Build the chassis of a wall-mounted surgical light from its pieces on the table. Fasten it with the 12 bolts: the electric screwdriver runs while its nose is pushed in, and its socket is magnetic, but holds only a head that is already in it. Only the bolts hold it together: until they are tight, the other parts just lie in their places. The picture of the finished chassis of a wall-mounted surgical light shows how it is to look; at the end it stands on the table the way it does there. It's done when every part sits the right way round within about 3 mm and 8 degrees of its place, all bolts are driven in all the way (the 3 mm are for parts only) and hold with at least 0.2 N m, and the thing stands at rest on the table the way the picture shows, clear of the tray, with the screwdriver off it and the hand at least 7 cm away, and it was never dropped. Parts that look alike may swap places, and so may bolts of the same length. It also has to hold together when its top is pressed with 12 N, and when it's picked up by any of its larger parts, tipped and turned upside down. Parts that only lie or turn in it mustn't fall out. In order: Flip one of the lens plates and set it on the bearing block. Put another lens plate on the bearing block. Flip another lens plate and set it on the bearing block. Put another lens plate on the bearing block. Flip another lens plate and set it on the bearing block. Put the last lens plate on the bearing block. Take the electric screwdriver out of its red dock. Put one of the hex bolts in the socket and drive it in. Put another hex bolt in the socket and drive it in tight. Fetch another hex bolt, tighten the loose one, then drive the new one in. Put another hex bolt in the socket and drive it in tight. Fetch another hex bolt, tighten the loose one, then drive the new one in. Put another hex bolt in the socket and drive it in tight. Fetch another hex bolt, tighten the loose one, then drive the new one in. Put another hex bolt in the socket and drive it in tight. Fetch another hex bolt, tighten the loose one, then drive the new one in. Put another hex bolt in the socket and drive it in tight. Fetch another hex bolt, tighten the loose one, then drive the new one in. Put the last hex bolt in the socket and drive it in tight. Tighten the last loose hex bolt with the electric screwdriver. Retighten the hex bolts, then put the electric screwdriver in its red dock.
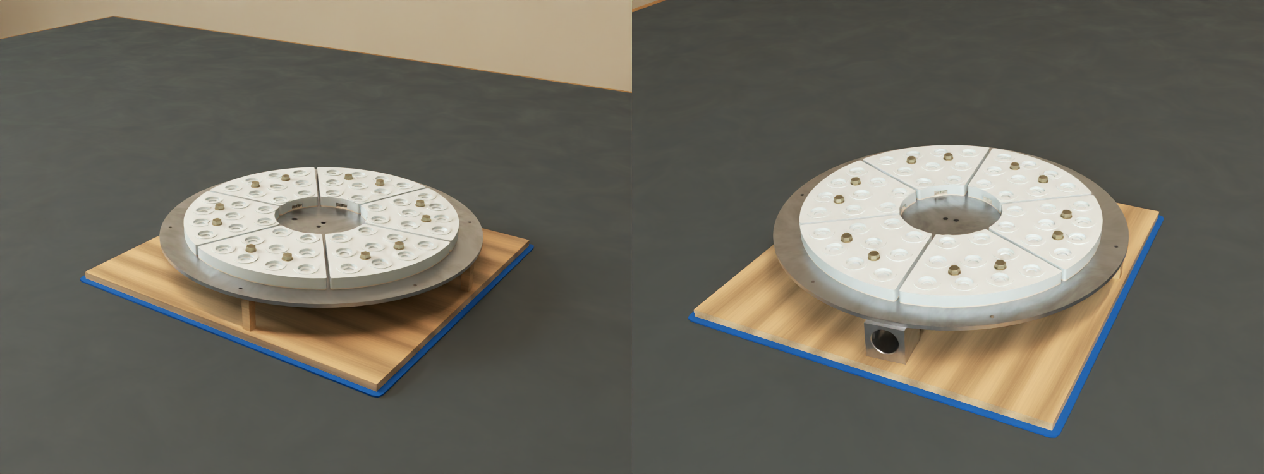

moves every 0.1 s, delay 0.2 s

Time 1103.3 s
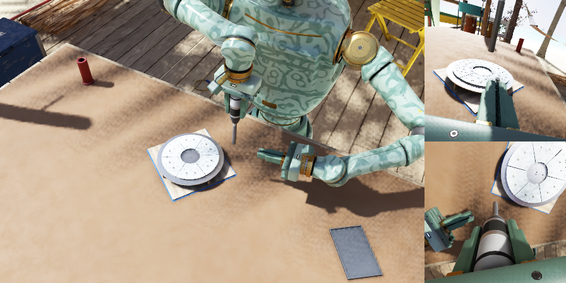C549 R517677430500600500414500551033e475623490 L533714427408508539539501592002e652694424

R512500497 L487500505
R507500499 L492500504
L497500502
hold
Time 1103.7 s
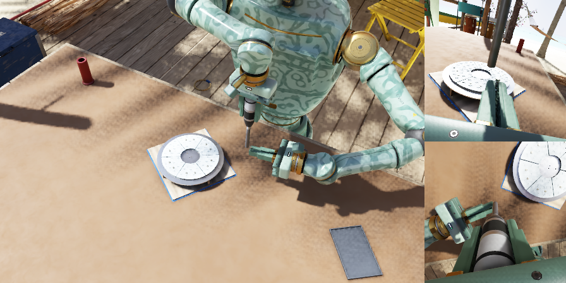C549 R525677427501600500414501551033e481624486 L527714430408508539539501592002e647696422

hold
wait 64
R501499502
R501500505
R502502507
